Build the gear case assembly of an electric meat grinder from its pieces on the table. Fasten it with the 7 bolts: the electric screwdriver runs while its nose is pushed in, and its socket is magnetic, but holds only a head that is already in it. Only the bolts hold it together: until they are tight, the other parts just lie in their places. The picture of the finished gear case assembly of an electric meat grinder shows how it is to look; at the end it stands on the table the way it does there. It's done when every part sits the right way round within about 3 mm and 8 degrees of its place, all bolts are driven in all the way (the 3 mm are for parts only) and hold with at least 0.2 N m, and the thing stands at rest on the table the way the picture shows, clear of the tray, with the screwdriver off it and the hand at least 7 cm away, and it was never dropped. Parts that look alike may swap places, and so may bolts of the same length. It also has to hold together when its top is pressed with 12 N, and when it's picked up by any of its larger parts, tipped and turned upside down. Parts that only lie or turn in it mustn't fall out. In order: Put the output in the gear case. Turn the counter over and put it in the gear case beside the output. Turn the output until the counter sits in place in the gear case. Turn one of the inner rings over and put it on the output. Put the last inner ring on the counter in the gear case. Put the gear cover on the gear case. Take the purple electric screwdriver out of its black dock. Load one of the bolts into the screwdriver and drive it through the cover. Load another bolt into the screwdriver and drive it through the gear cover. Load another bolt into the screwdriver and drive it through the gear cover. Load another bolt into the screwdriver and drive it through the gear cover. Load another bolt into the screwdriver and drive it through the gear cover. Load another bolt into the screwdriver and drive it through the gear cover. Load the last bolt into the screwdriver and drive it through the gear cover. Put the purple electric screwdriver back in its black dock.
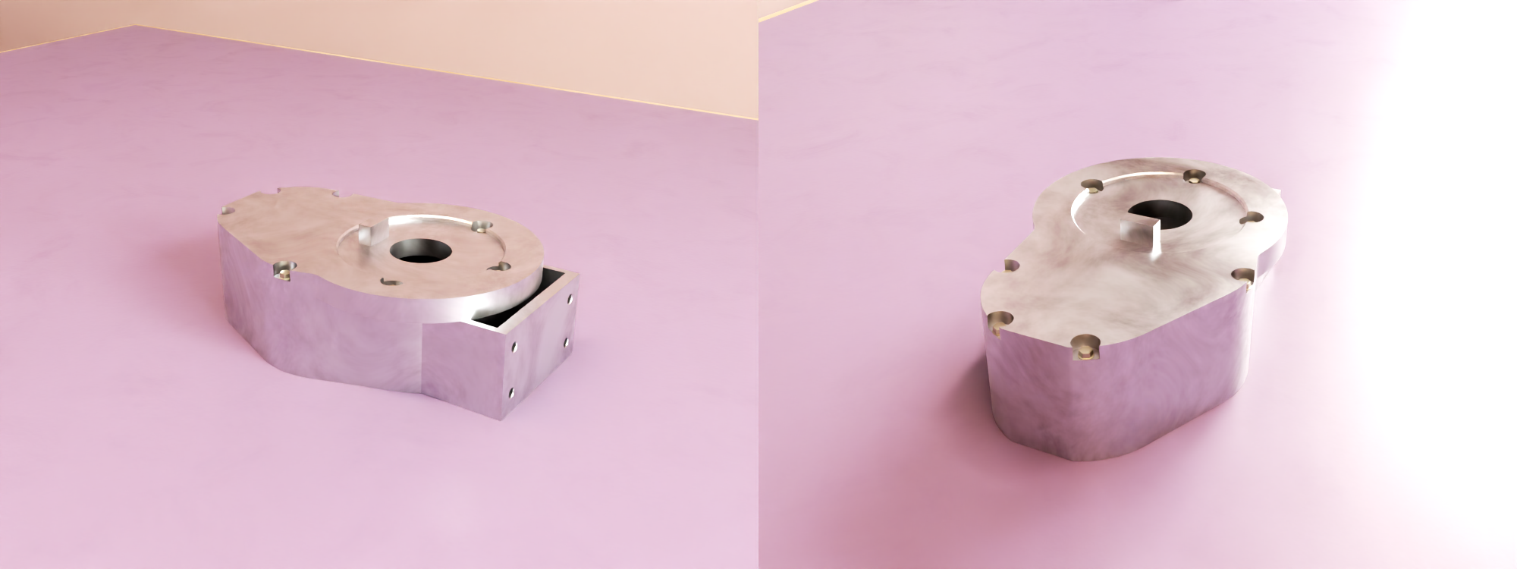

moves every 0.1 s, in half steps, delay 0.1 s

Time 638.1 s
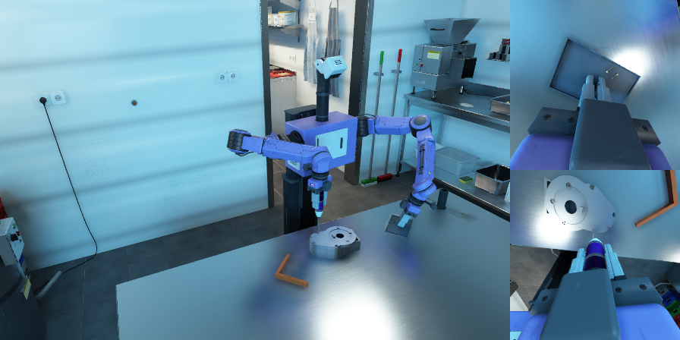C526 R557691557500600500423500436035e478626583 L657740585467594508526501597012e695643648

R499500498
R503500497
R506502498
R504502501
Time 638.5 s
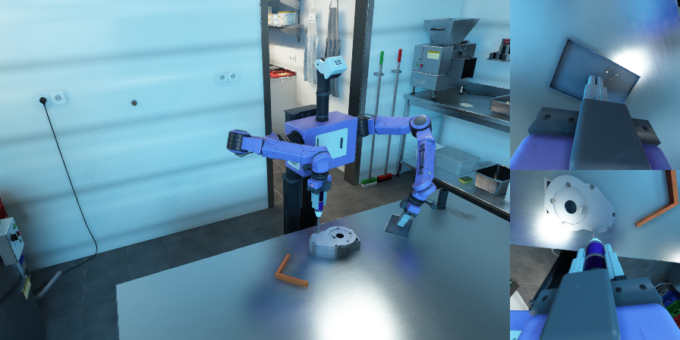C526 R557691557500600500423500436035e478625583 L657740585467594508526501597002e695643648

R503502503
R499502504
R499504503
R499506498
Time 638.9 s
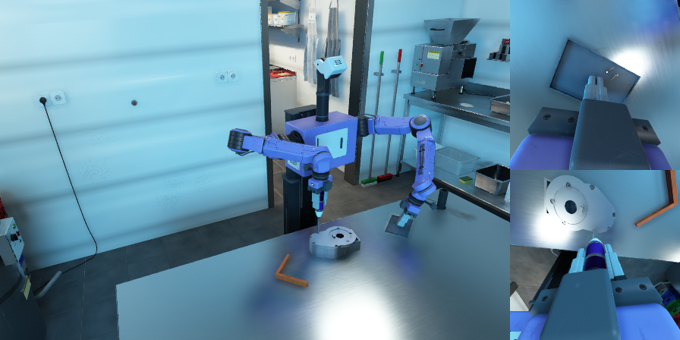C526 R557691557500600500423500436035e478625583 L657740585467594508526501597002e695643648

hold
hold
hold
hold
